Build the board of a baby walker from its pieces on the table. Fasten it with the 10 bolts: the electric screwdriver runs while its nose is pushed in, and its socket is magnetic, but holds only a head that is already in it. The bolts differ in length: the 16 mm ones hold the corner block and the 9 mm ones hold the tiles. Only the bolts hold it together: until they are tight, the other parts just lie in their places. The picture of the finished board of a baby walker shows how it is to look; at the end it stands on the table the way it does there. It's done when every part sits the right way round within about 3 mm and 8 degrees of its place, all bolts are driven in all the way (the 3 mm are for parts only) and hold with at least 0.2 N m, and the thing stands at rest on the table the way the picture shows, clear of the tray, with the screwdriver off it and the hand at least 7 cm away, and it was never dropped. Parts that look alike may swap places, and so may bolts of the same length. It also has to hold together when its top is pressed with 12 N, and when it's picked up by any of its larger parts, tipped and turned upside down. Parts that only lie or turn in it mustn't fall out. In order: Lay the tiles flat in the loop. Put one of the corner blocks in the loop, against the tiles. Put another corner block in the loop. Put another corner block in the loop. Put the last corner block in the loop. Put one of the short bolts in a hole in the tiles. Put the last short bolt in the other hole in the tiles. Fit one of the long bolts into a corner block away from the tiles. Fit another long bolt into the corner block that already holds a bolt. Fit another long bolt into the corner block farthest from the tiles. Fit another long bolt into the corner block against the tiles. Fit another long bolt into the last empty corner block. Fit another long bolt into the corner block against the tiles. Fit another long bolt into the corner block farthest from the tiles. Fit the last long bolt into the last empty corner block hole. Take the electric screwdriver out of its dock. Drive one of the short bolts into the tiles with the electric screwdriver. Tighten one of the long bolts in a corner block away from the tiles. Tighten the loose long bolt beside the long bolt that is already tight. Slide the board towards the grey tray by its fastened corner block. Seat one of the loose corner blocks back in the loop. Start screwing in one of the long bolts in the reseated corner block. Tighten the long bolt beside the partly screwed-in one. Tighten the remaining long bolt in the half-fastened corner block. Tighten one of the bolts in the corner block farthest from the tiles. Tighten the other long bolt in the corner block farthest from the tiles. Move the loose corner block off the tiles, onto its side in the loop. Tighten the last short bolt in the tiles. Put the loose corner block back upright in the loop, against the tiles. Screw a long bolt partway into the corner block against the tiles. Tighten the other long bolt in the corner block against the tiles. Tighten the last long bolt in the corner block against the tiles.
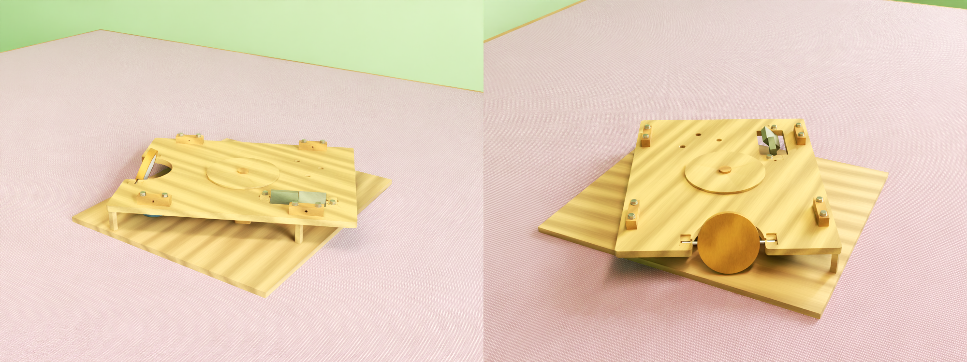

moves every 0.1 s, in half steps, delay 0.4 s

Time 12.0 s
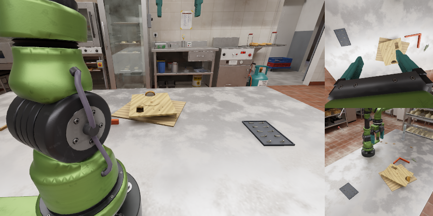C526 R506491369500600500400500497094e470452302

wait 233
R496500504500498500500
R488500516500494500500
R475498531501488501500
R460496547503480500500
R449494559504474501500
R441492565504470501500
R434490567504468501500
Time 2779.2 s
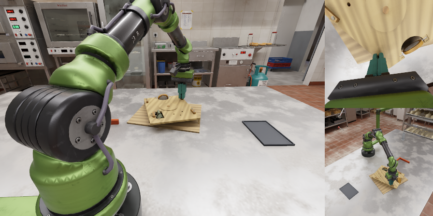C526 R518571418501600502407501538005e488487350

R498518493
R500514494
R500510494
R500506497
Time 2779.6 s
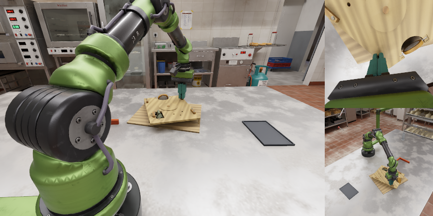C526 R518571418501600502407501538005e488487350

R500500497
R500498497
hold
hold
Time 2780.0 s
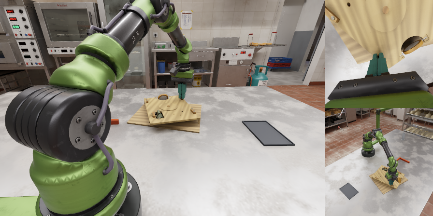C526 R518571418501600502407501538005e488487350

hold
hold
hold
hold
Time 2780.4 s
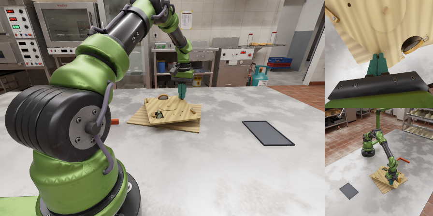C526 R518571418501600501408501538005e488487351

R501498499499500501514
R501498499499500501506
hold
hold
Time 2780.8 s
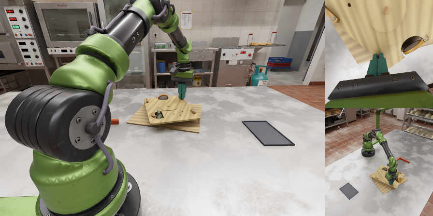C526 R518571418501600501408501538005e488487351

hold
hold
hold
hold
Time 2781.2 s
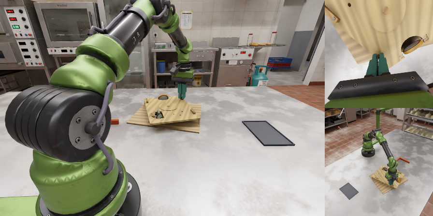C526 R518571418500600500408500538011e489487350

hold
hold
hold
hold
